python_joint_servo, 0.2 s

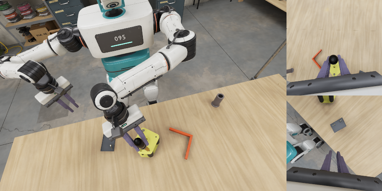R joints 68 77 -52 134 -82 105 16, 308 -309 238, 0 1 -100, 65 -76 -1, 20. L joints 102 -3 -96 65 -99 95 -98, 569 -7 265, 33 23 -92, 29 -95 -14, 29. Torso joints 371. Base. Camera 712 31 799, -56 2 -83, 19 98 -11
right.servo_j([1.191, 1.352, -0.912, 2.342, -1.424, 1.828, 0.283])
right.gripper.move(0.020)
left.servo_j([1.787, -0.058, -1.671, 1.133, -1.730, 1.652, -1.708])
left.gripper.move(0.029)
torso.move(0.371)
base.move(0.000, 0.000, 0.000)

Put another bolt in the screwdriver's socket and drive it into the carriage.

right.servo_j([1.192, 1.350, -0.913, 2.342, -1.426, 1.829, 0.285])
left.servo_j([1.788, -0.058, -1.670, 1.133, -1.730, 1.654, -1.708])
left.gripper.move(0.019)
base.move(0.000, 0.000, 0.001)
